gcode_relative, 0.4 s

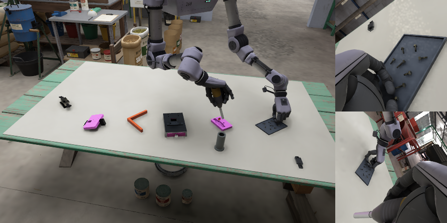R 440 -143 237, 41 13 -90, 14 97 20, 25, tips 15 22 124, 22 63 125, 5 60 125, -11 55 122, -36 83 110. L 512 263 4, -1 0 -100, -84 54 1, 1, tips 16 -34 108, 22 -58 110, 5 -43 74, -11 -40 66, -27 -38 59. Base. Camera 1060 -861 827, -67 47 -58, 56 83 1

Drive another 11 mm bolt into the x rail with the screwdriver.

T1 G91 G1 X0.0 Y0.0 Z0.0 A0.0 B0.0 C0.0 S10.0
T2 G91 G1 X0.8 Y0.1 Z-1.7
